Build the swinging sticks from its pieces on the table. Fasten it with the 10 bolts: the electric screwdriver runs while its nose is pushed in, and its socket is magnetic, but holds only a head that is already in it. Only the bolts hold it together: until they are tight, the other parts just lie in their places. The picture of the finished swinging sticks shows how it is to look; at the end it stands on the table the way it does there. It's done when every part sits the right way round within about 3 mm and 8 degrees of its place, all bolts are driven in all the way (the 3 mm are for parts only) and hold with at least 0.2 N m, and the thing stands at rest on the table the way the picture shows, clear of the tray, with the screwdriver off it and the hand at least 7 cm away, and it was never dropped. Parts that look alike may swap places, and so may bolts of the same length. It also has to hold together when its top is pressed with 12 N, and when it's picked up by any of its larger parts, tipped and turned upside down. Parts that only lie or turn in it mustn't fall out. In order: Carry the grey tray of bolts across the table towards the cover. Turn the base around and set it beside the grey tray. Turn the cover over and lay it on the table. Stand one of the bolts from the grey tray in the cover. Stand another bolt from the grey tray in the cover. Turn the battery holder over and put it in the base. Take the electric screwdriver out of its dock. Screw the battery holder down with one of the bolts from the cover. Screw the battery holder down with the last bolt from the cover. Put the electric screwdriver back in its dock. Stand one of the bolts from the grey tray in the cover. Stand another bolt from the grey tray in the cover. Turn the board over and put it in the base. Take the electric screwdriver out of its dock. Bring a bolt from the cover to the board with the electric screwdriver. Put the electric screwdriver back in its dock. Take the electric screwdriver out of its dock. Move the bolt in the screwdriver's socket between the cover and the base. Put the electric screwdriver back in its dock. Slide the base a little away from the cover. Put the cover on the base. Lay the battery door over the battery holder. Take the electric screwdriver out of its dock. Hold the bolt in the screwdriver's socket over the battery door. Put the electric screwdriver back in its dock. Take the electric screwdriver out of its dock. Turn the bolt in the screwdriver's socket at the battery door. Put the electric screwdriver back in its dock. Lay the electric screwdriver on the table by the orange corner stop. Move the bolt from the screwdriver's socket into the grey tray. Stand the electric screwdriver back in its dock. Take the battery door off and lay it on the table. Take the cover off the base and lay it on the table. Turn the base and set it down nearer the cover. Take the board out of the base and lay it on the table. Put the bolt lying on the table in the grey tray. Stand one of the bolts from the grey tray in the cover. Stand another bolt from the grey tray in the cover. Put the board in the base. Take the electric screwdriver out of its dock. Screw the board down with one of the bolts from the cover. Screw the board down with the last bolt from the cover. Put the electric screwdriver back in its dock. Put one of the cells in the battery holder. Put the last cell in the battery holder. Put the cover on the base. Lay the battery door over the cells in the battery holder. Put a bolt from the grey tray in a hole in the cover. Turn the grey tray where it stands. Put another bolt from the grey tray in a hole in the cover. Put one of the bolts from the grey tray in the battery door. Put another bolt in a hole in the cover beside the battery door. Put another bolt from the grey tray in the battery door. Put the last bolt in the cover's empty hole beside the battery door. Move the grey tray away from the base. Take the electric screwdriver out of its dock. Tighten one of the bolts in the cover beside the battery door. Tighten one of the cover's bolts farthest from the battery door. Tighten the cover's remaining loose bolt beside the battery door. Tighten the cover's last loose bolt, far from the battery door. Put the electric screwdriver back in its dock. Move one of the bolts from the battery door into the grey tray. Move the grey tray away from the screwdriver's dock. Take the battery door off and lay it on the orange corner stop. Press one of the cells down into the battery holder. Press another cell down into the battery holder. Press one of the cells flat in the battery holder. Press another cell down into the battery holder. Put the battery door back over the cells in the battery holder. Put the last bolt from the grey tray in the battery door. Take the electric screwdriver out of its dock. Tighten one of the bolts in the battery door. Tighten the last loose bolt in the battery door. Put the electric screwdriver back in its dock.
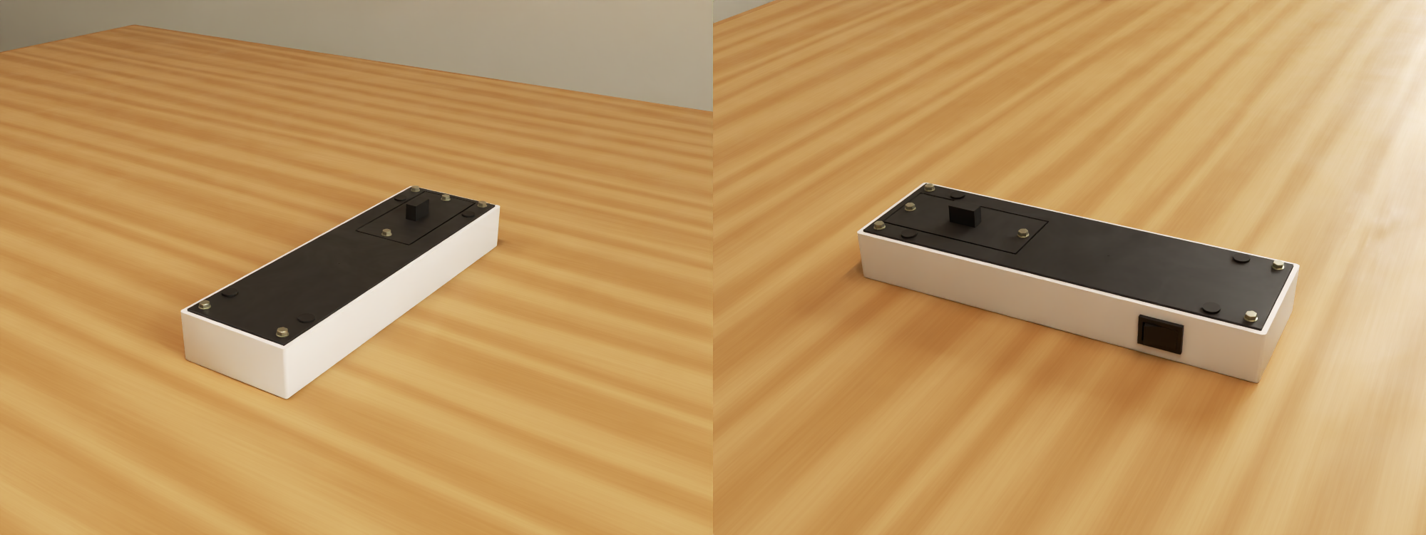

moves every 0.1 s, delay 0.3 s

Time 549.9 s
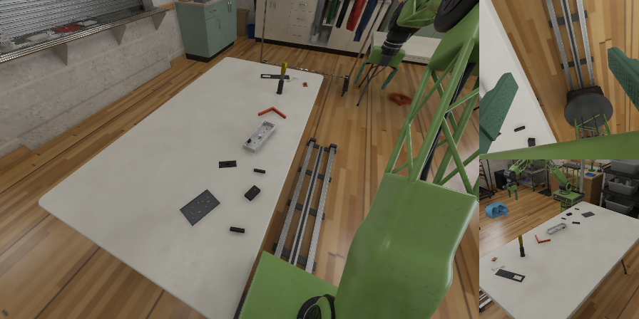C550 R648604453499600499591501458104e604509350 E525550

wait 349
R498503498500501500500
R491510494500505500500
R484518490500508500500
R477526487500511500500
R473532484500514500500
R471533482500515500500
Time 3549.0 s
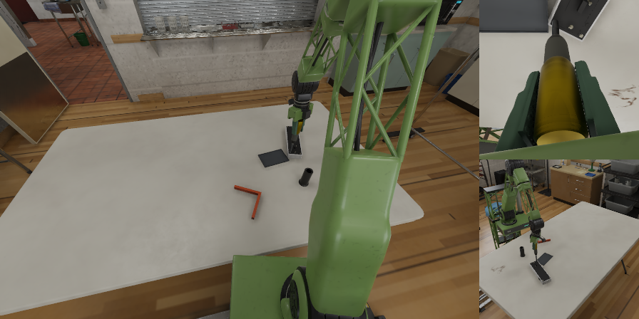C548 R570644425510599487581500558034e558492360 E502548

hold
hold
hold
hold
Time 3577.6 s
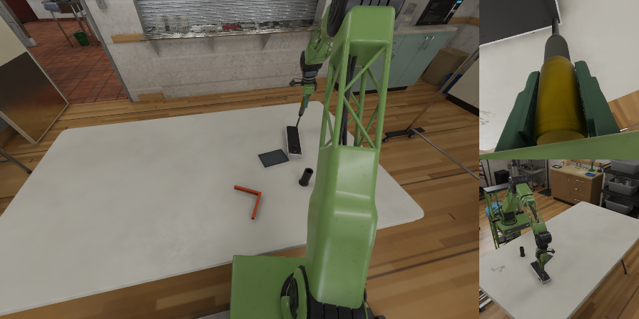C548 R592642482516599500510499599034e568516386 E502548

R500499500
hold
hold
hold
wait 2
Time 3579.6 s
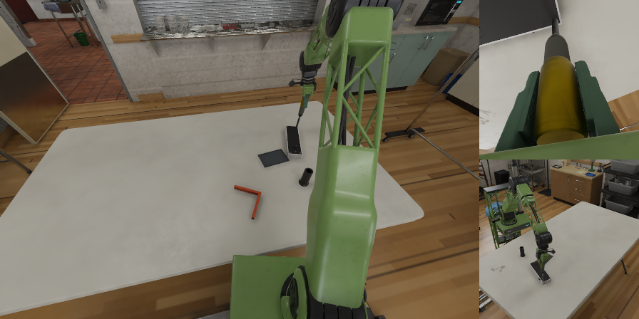C548 R592642482516599500510499599034e568516387 E502548

R500504501
R500504500
R500505499
hold
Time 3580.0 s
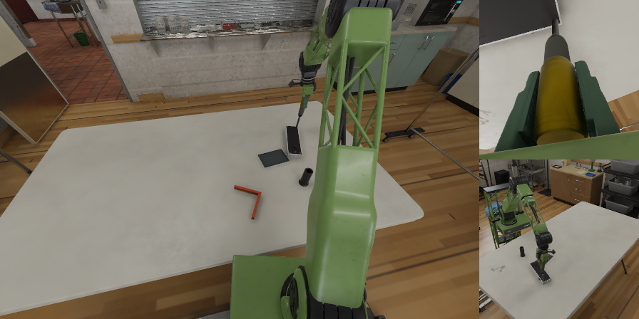C548 R592642482516599500510499599034e568517387 E502548

R501503500
hold
R500504501
hold
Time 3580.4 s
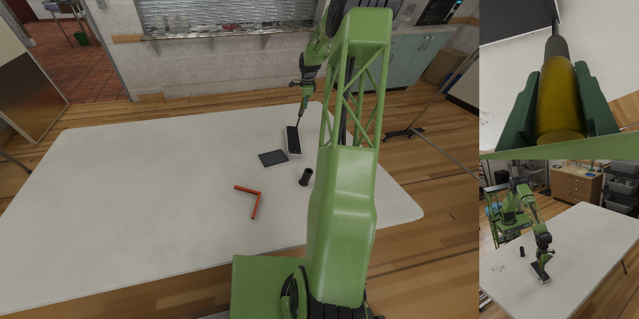C548 R592643482516599500510498599034e568516387 E502548

hold
R500504500
R500505500
hold
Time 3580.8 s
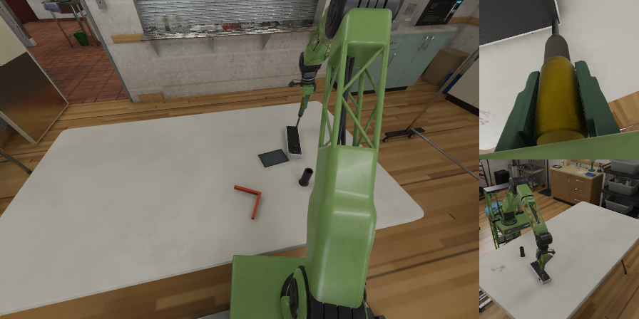C548 R592643482516599500510499599034e568517387 E502548

R500505500
hold
R500505500
R500506500
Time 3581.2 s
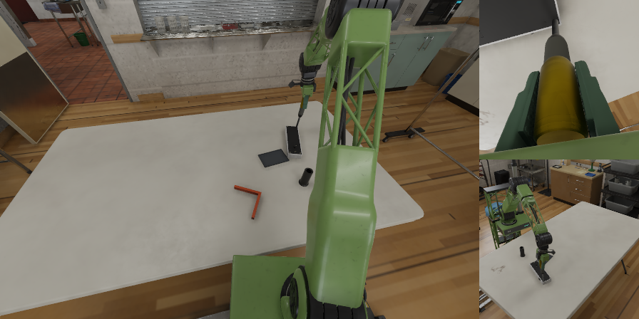C548 R592643482516599500510499599034e568517388 E502548

hold
hold
hold
hold
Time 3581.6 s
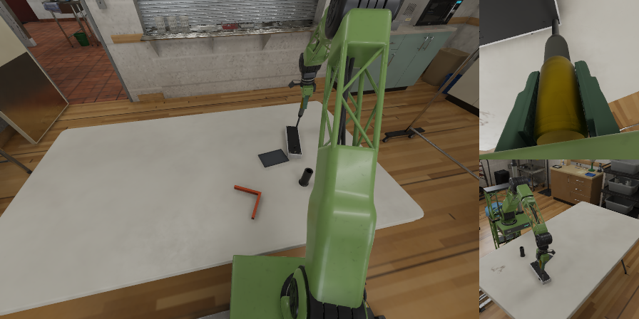C548 R592644482516599500510499599034e568517388 E502548

hold
hold
hold
hold
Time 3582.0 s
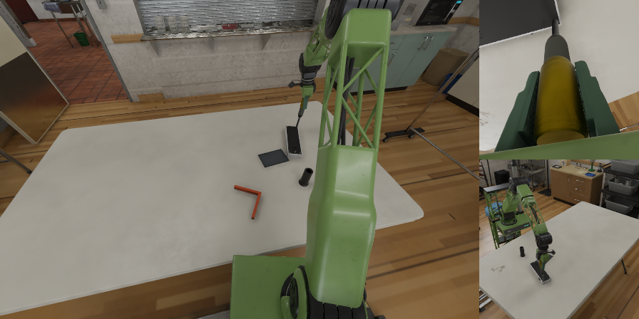C548 R592644482516599500510499599034e568517388 E502548

hold
hold
R500505500
hold
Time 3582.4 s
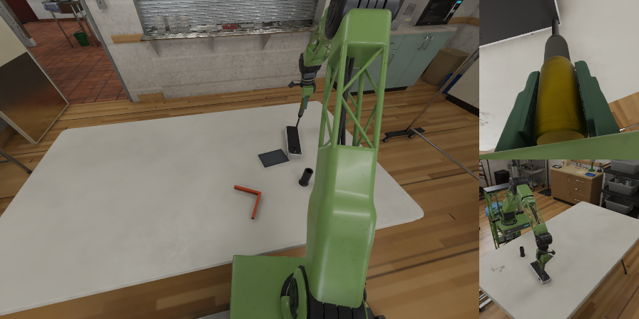C548 R592644482516599500510499599034e568517388 E502548

R501505500
hold
R500506500
hold
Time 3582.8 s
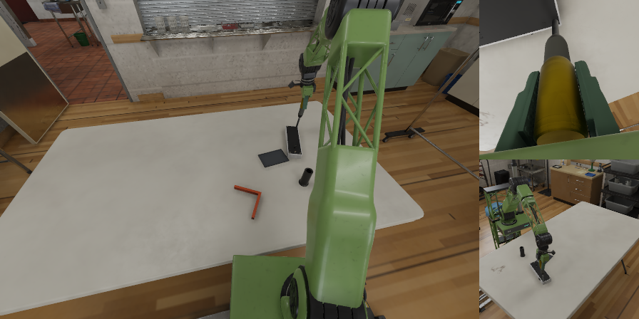C548 R592644482516599500510499599034e568517388 E502548

hold
hold
hold
hold
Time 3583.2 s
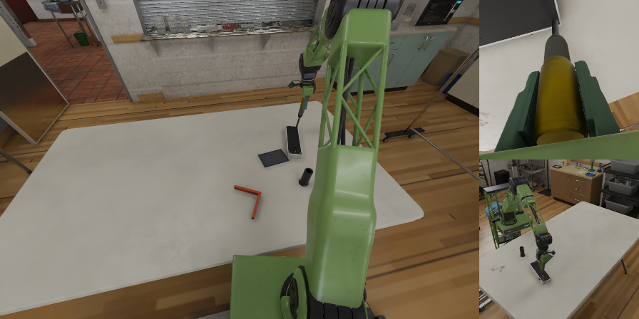C548 R592644482516599500510499599034e568517388 E502548

hold
hold
hold
hold
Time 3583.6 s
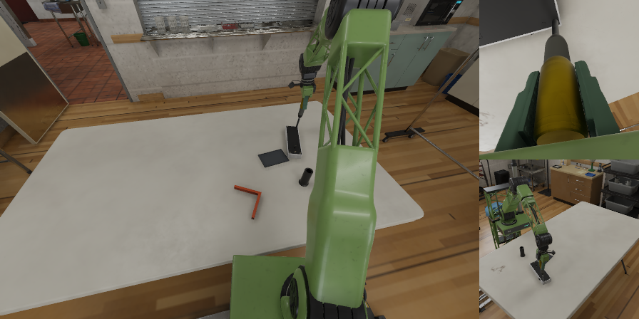C548 R592644482516599500510499599034e568517388 E502548

hold
hold
hold
hold
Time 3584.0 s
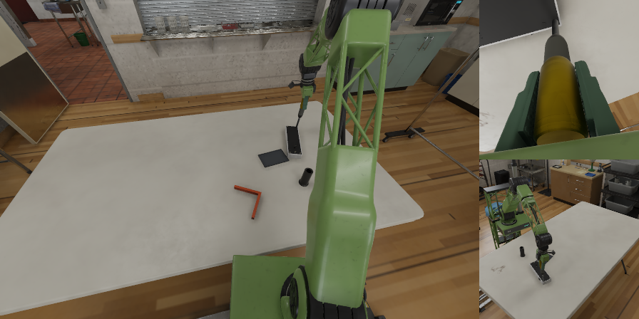C548 R592644482516599500510499599034e568517388 E502548

hold
hold
hold
R500505500
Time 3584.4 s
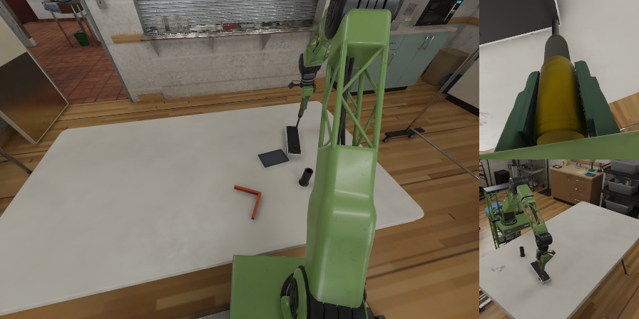C548 R592644482516599500509499600034e568517388 E502548

R500506500
hold
hold
hold
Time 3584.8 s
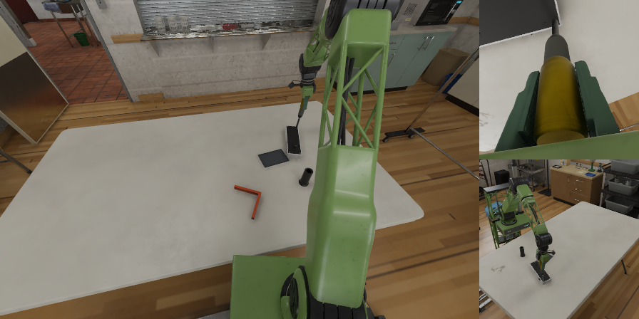C548 R592644482516599500510498599034e568517388 E502548

hold
hold
hold
hold
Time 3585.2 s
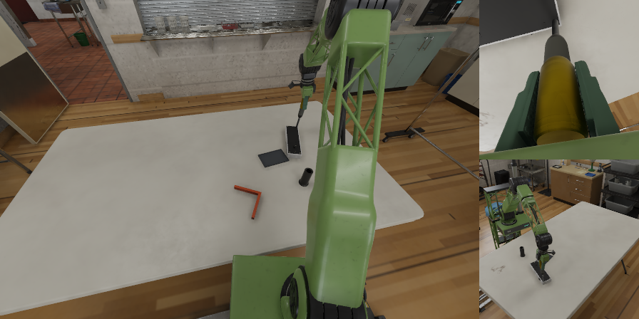C548 R592644482516599500510498599034e568517388 E502548

hold
hold
hold
hold
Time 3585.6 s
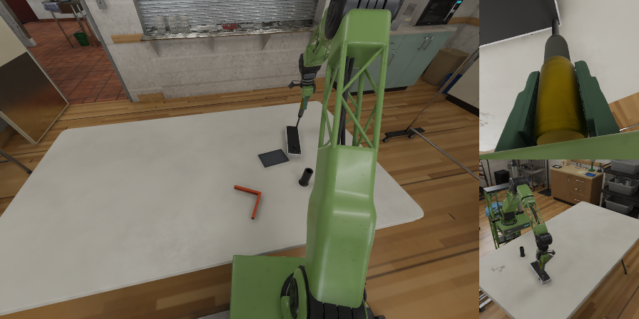C548 R592644482516599500510498599034e568517388 E502548

hold
hold
R500503500
R500499499
